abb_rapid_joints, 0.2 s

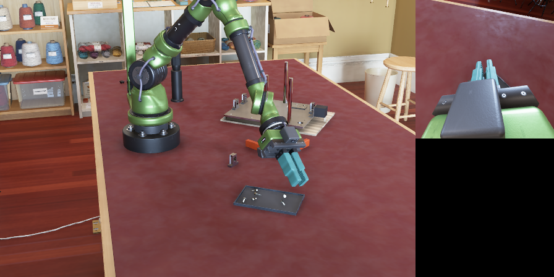R joints 36 38 -20 112 50 -25 -21, 272 -484 76, 15 -80 -58, -93 -31 19, 11. Camera -162 -1522 617, 20 91 -37, 98 -22 -1
MoveAbsJ [36.0,37.7,-19.7,112.0,49.9,-25.3,-21.4], vmax, fine, tool0;
g_MoveTo 11.1;

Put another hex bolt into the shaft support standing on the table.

MoveAbsJ [32.6,37.8,-24.0,113.1,60.6,-17.0,-22.9], vmax, fine, tool0;
